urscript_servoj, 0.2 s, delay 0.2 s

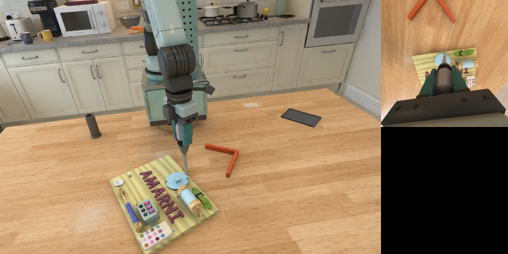R joints 8 30 14 123 -17 28 82, 394 -4 187, 0 -1 -100, 89 46 0, 34. Camera 945 -31 575, -84 8 -54, 13 99 -7
servoj([0.1330, 0.5253, 0.2489, 2.1507, -0.2904, 0.4939, 1.4275])
rq_move(162)

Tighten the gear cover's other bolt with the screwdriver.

servoj([0.2424, 0.5151, 0.2443, 2.1439, -0.2724, 0.5075, 1.3320])
rq_move(254)
